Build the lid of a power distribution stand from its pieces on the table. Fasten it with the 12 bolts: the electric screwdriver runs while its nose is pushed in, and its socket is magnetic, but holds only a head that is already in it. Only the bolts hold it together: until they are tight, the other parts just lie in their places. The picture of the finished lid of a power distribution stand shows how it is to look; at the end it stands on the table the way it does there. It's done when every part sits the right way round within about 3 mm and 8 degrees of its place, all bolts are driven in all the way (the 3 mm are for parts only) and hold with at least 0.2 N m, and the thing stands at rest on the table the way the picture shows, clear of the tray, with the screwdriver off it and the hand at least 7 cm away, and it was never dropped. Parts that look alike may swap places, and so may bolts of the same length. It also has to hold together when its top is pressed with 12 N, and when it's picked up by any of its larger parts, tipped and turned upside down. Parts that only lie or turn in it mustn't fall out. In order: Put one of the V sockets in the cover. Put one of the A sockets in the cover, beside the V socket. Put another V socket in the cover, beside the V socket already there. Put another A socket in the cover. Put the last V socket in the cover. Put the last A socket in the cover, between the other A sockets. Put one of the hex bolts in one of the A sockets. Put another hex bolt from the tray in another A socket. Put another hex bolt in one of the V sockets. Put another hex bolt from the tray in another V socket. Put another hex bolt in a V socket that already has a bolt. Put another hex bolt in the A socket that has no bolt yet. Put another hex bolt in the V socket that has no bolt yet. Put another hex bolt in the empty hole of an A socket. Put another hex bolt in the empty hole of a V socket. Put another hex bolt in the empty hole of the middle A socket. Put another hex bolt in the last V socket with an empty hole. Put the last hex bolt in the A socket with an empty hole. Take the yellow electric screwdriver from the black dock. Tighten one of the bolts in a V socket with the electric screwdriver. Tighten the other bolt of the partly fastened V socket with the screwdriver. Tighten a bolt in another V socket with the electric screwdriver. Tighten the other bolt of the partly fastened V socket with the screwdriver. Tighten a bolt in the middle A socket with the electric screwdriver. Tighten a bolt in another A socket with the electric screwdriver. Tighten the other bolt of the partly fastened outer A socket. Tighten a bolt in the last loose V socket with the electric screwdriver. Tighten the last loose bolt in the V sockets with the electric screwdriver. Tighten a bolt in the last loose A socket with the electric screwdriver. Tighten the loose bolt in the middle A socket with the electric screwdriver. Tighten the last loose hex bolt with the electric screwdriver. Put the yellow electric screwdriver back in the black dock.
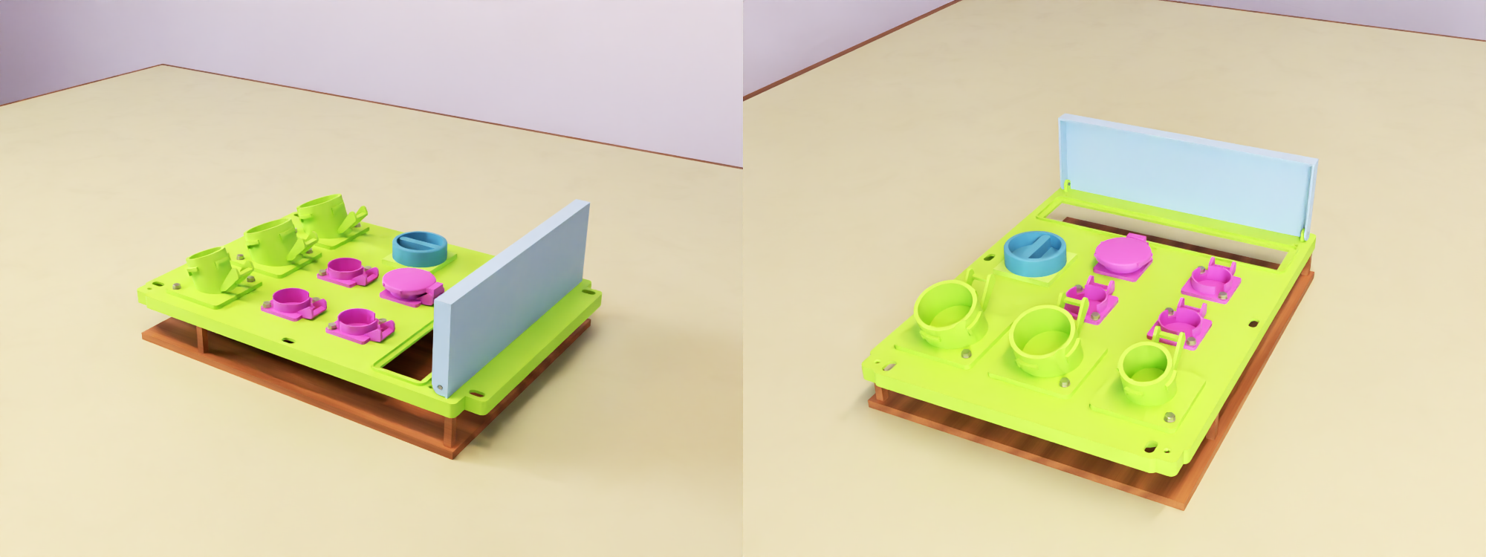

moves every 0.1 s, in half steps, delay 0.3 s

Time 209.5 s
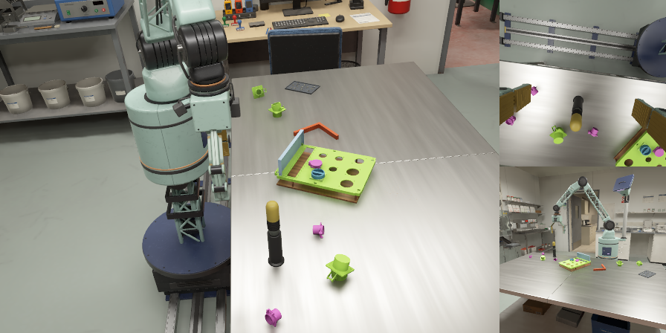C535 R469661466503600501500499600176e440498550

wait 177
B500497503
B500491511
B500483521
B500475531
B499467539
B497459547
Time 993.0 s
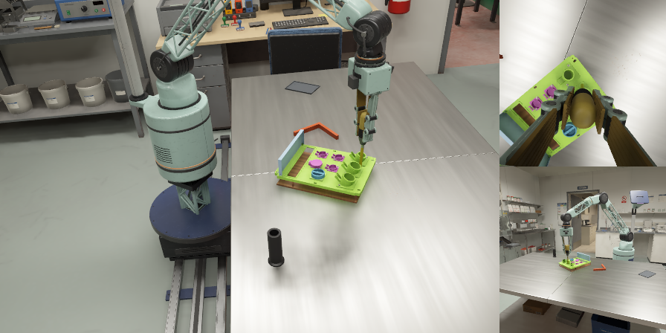C535 R579691559497600499526500404034e494557623

R498506501
R500510500
R500510500
R500510500
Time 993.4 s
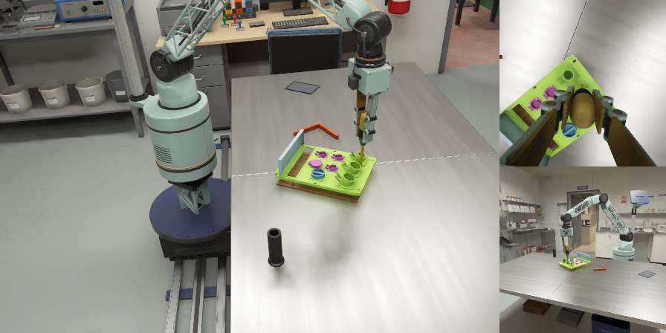C535 R579692559497600499526500404034e494557623

R498510501
hold
hold
R500510500
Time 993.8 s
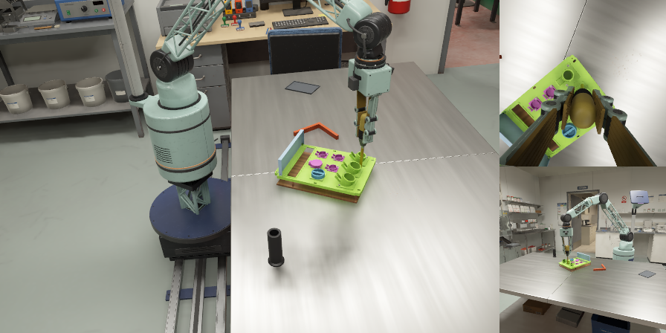C535 R579692559497600499526500404034e495557623

hold
hold
hold
hold
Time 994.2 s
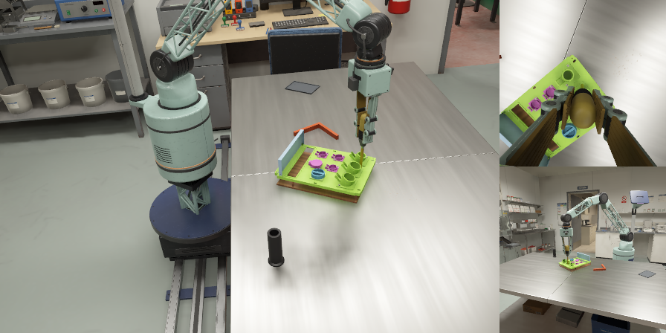C535 R579693559497600499526500404034e495557623

hold
hold
hold
hold
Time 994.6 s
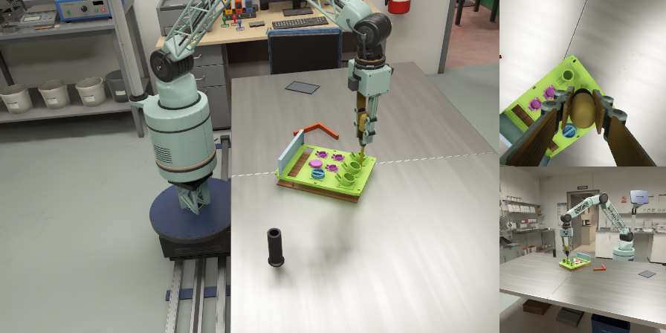C535 R579693559497600499526500404034e495557623

R500510500
hold
hold
hold
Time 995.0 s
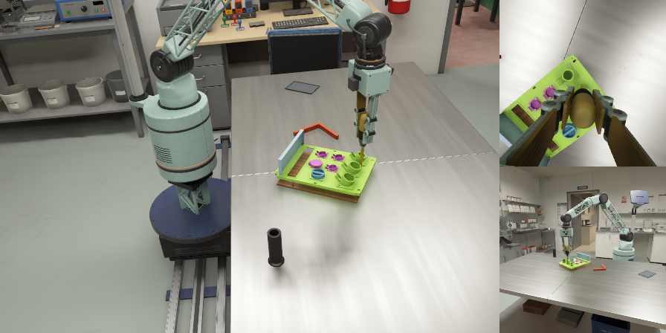C535 R579693559497600499526500404034e495557623

hold
hold
hold
hold
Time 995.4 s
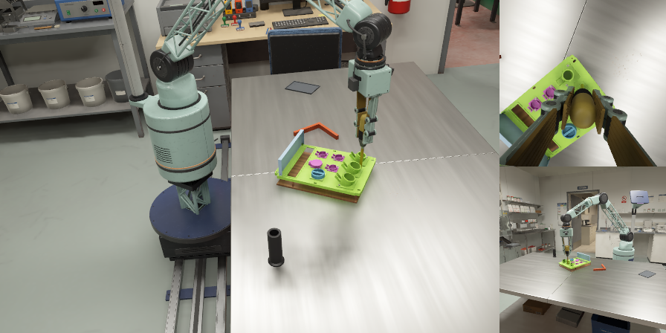C535 R579693559497600499526500404034e495557623

hold
hold
hold
hold
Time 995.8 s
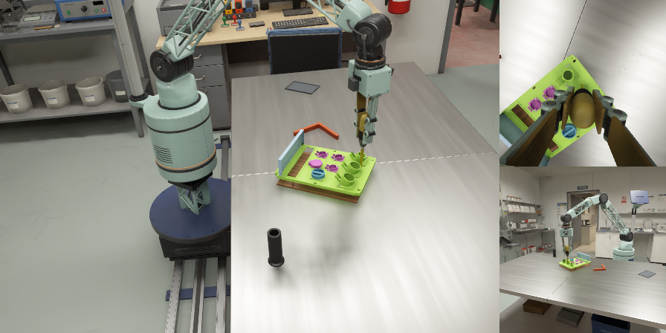C535 R579693559497600499526500404034e495557623

hold
hold
hold
hold
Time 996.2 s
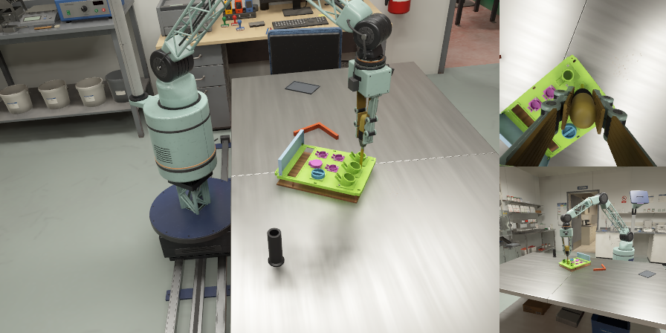C535 R579693559497600499526500404034e495557623

hold
hold
hold
hold
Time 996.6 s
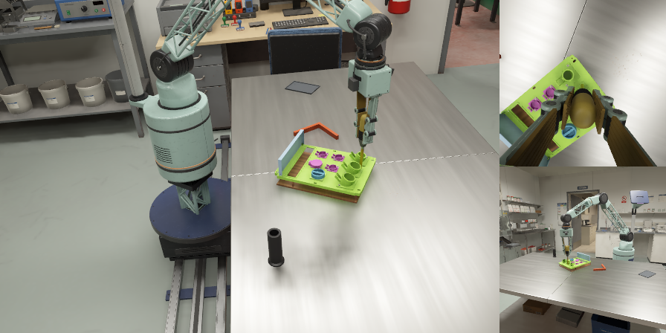C535 R579693559497600499526500404034e495557623

hold
hold
hold
hold
